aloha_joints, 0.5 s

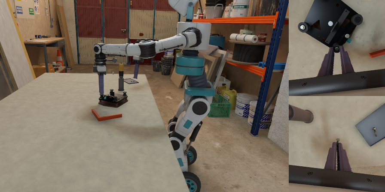R joints 62 34 -72 106 67 -88 -108, 444 -95 80, 8 14 -99, -9 -98 -15, 4. L joints 76 42 -79 64 -100 86 -133, 574 343 83, 0 -1 -100, -44 90 -1, 17. Torso joints 357. Base. Camera 131 1553 491, 13 -94 -32, -99 -15 4
[1.318, 0.732, -1.378, 1.110, -1.737, 1.499, -2.322, 0.13, 1.087, 0.596, -1.258, 1.855, 1.176, -1.535, -1.882, 0.03, 0.357, 0.000, 0.000, 0.000]

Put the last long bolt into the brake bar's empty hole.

[1.375, 0.747, -1.350, 1.145, -1.695, 1.590, -2.239, 0.17, 1.110, 0.476, -1.359, 2.033, 0.993, -1.401, -2.175, 0.00, 0.357, 0.000, 0.000, 0.000]
